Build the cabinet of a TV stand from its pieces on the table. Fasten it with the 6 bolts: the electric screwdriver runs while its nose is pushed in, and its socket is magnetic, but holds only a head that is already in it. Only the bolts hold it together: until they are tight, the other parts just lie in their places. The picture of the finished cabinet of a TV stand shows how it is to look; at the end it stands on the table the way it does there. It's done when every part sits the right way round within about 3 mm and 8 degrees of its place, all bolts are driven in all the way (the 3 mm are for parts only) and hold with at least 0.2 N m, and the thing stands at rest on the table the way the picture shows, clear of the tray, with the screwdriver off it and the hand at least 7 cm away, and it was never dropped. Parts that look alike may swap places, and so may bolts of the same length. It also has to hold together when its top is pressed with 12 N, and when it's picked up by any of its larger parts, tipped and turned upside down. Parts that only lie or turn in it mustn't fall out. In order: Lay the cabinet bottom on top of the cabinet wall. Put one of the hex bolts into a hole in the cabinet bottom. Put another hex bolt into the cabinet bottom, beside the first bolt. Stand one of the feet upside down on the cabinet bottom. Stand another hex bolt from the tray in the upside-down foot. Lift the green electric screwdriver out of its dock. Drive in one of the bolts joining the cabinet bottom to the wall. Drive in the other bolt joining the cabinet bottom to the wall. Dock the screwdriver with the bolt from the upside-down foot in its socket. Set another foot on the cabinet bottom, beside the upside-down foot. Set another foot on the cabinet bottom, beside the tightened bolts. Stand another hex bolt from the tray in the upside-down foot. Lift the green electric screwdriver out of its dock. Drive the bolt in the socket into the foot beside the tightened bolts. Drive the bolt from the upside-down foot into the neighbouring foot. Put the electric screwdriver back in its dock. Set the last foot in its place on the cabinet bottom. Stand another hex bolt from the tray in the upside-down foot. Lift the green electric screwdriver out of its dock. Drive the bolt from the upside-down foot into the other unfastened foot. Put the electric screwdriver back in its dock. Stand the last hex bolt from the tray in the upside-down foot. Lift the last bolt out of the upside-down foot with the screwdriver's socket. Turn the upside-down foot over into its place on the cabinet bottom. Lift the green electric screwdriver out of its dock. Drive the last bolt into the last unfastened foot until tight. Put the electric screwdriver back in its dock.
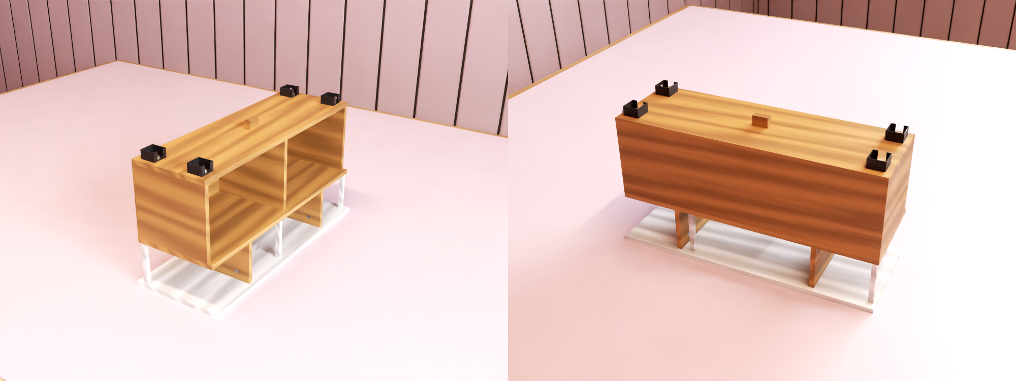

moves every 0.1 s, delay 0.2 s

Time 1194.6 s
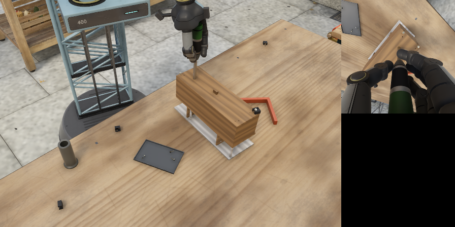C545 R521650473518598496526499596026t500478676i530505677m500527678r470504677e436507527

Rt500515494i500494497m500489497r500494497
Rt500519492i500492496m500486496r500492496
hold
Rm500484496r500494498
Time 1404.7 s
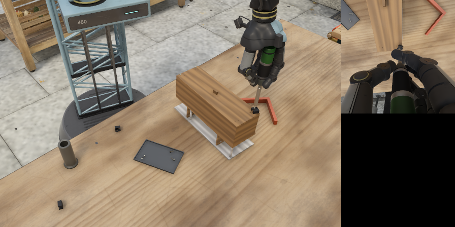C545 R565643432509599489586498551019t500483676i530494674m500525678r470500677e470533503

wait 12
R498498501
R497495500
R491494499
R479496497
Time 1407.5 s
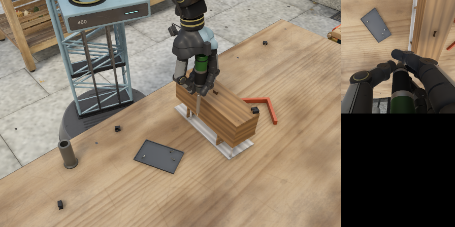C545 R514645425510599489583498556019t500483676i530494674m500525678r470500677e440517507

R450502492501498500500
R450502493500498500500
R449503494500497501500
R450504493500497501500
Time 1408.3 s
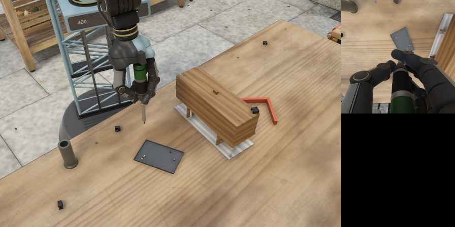C545 R473649420510599490579498561019t500483676i530494674m500525678r470500677e420513510

R451503493500498501500
R451503493500497500500
R451503494
R450504494500498500500
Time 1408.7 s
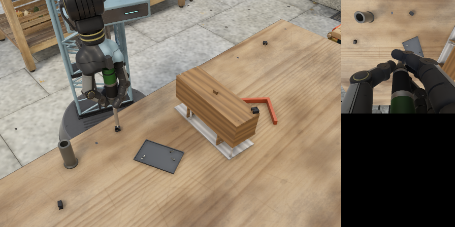C545 R453650417510599490577498564019t500483676i530494674m500525678r470500677e412513511

R450504495500498501500
R449505494500498501500
R451506493
R455508493
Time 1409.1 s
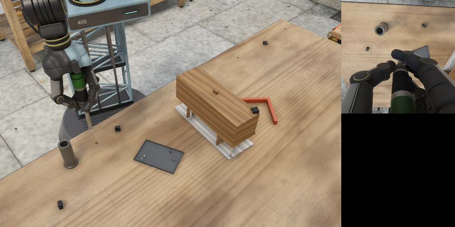C545 R433652415510599491574498567018t500483676i530494674m500525678r470500677e403513510

R464510495
R479512497
R491513499
R499512500
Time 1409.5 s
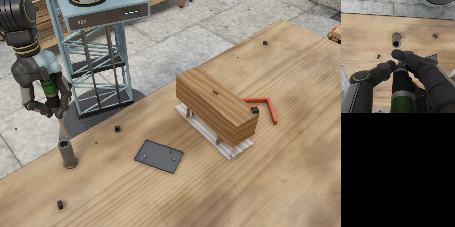C545 R416656412510599491574498567018t500483676i530494674m500525678r470500677e396516508

R500510500
R500505500
hold
hold
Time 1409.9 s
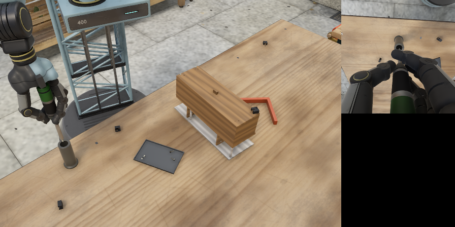C545 R415661412510599491574498567018t500483676i530494674m500525678r470500677e396518505

hold
hold
hold
hold
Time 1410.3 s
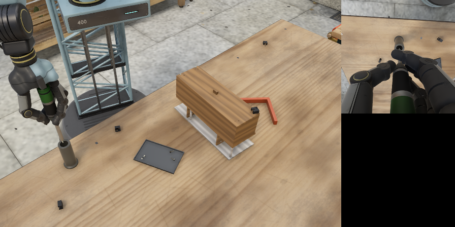C545 R415661412510599491574499567018t500483676i530494674m500525678r470500677e396517506

hold
R500499500500499499500
hold
R500499500500500500500
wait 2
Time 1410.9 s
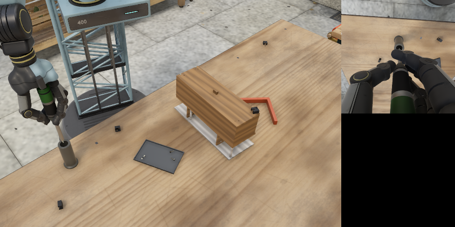C545 R415661412511599491574498568018t500483676i530494674m500525678r470500677e395518505

hold
hold
hold
hold
hold
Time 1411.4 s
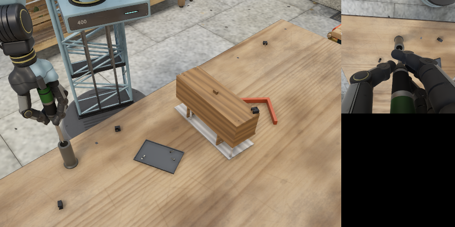C545 R415661412510599491574498567018t500483676i530494674m500525678r470500677e395518505

hold
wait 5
R500501501
R500503501
R500504500
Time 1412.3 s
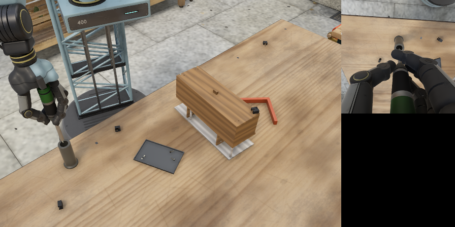C545 R415661412510599491574498567018t500483676i530494674m500525678r470500677e395518505

R499504500
R500504501
R500505501
R500510501
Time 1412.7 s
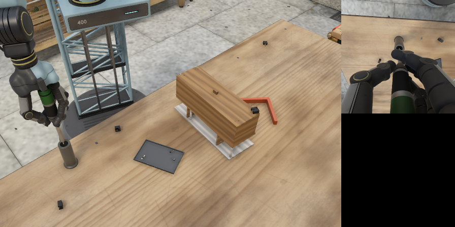C545 R415663412510599491574498567018t500483676i530494674m500525678r470500677e395518504

R499516500
R499523500
R500528500
R500530501
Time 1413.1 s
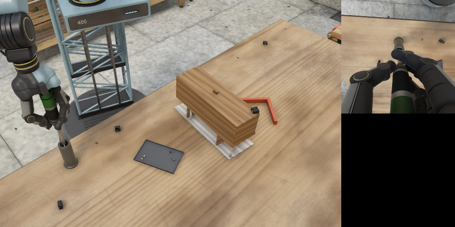C545 R415669412510599491574498567018t500483676i530494674m500525678r470500677e394521500

R500528501e501513483
R501523501
R501519500
R500514501
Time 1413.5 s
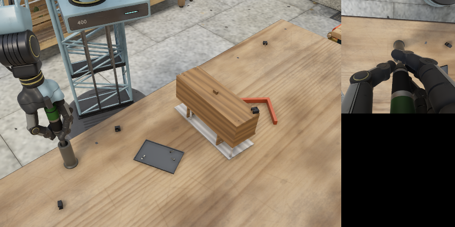C545 R415681412511599491574498567018t500483676i530494674m500525678r470500677e394526493

R499509500
R500504500
hold
hold
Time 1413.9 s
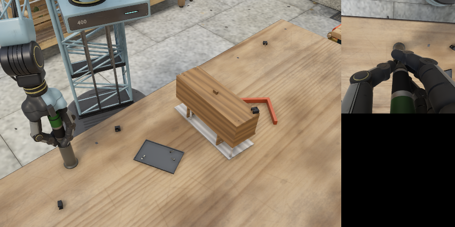C545 R415687412510599491574498567018t500483676i530494674m500525678r470500677e394529491

hold
hold
hold
R500500501t500511496m500487496r500495498
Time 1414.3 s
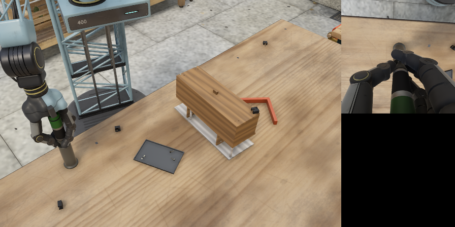C545 R415687412510599491574498567018t500483676i530494674m500525678r470500677e394529491

Rt500503499m500496499r500498499
Rt500499500m500501500r500501500
Ri500501500
Rt500499499i500502500
Rm500500499r500500499
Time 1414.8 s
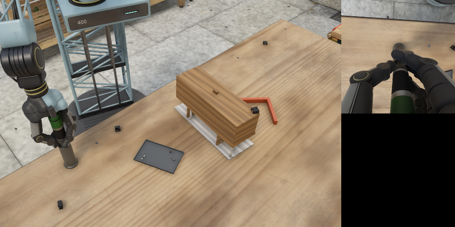C545 R415687413510599491574498567022t500482676i530494674m500527679r470502678e394529491

Rt500497499i500504500m500502499r500502499
Rt500494500i500511502m500505499r500509499
Rt500494500i500516503r500514499
R500499500t500496500i500519504r500517500
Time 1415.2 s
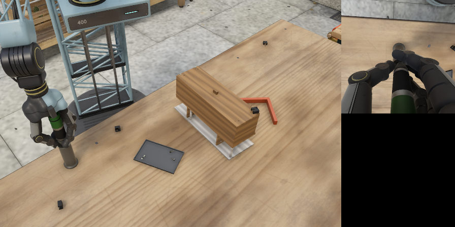C545 R415687412510599491574498567026t500480676i530497674m500529678r470504678e394529491

Ri500515503m500502500r500515501
Ri500511501m500501500r500508501
R500500500t500499500i500508500r500504501
Ri500505500
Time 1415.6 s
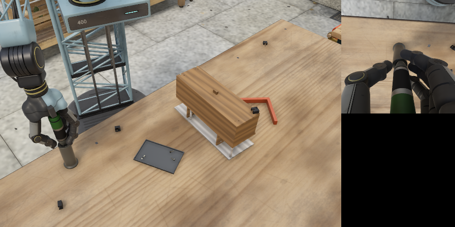C545 R415687412510599491574498567034t500475676i530516678m500533678r470521677e394529491

Rt500498500i500505500m500501500r500502500
Rm500500501r500502500
Rt500496500i500505500m500502500r500504500
R500501500t500495500i500505500m500502500r500505500
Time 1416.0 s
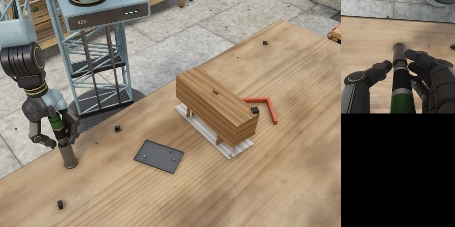C545 R415687412510599491574498567036t500474676i530523678m500533678r470524678e394529491

Rt500496500m500501500
Rr500502500
Rt500497500i500503500m500501500r500503500
Rt500495500i500505500m500503500r500505500
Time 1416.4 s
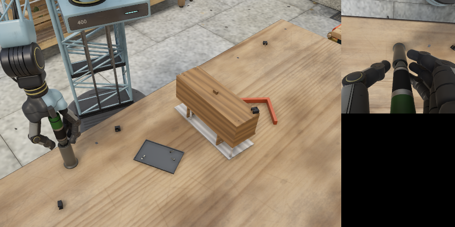C545 R415687412510599491574498567042t500470676i530528678m500535678r470528678e394529490

Rt500495500
Rm500501500
Ri500502500r500502500
Rt500495500i500505500m500503500r500505500
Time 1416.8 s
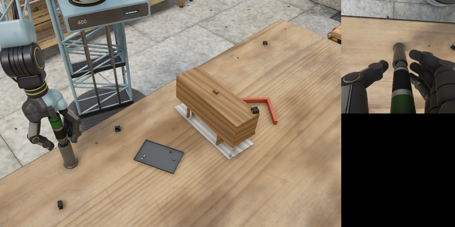C545 R415687412510599491574498567049t500465676i530533678m500537678r470533678e394529490

Rt500495500i500505500r500505500
Rt500495500
Rm500501500
Ri500501500m500499500
R500498500
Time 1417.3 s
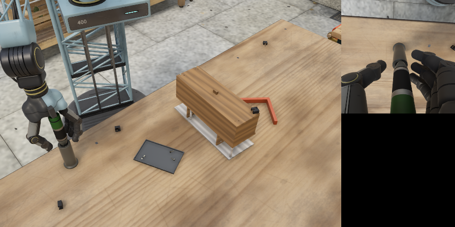C545 R415687412510599491574498567057t500460676i530538678m500540678r470538678e394529490

R500489500
R501479499
R501467500
R500459499
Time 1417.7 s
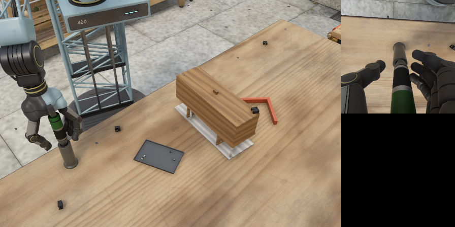C545 R415684412510599491574498567056t500459676i530538678m500539678r470538678e394528491

R500454500
R500454501
R500459501
R499466501
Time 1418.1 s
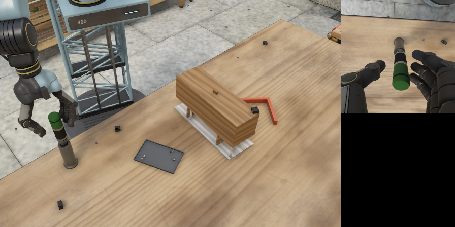C545 R415665412510599490574499568056t500459676i530538678m500539678r470538678e395519503

R500476500
R500484500
R500492499
R500497500
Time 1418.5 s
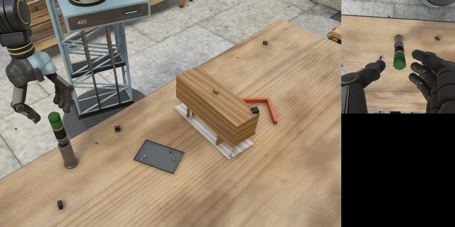C545 R415655413510599491574499567056t500459676i530538678m500539678r470538678e396515509

R500500500
hold
hold
hold
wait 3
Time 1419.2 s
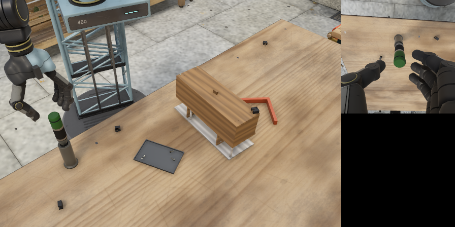C545 R415653412510599491574498567056t500459676i530538678m500539678r470538678e396515510

hold
hold
hold
hold
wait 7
